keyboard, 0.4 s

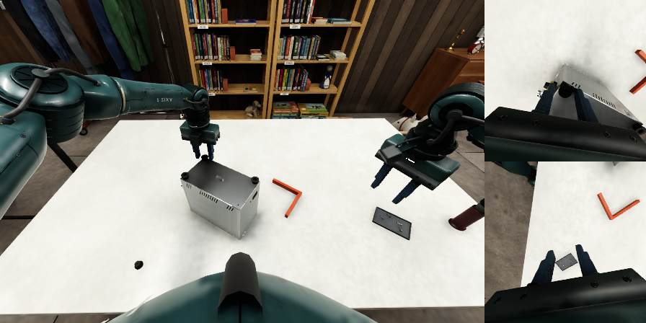R 337 346 271, 0 100 0, -52 0 86, 40. L -130 427 483, -1 100 0, 97 1 -24, 38. Base. Camera 632, 0 69 73, 100 0 0

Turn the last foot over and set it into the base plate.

L> a1 r19 s1 z5
